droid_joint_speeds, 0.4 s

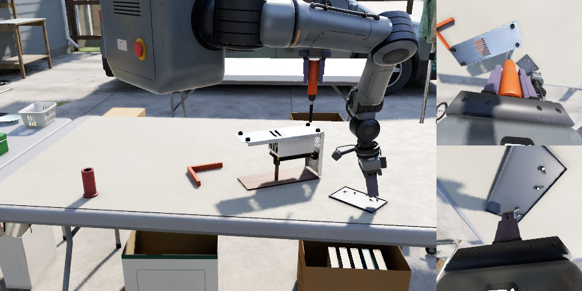R joints 85 26 -131 79 -48 -10 -171, 532 -264 43, 15 -15 -98, 69 73 0, 2. L joints 118 -2 -118 81 -65 31 35, 507 -27 350, 0 0 -100, 67 -74 0, 35. Torso joints 485. Base. Camera -522 -924 642, 55 75 -36, 80 -60 -2

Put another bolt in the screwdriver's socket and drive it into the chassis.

[0.09, 0.18, 0.34, 0.09, -0.22, 0.69, 0.30, 1.00, 0.14, 0.01, 0.18, 0.16, -0.12, 0.06, 0.14, 0.74, 0.000, 0.000, 0.000, 0.000]
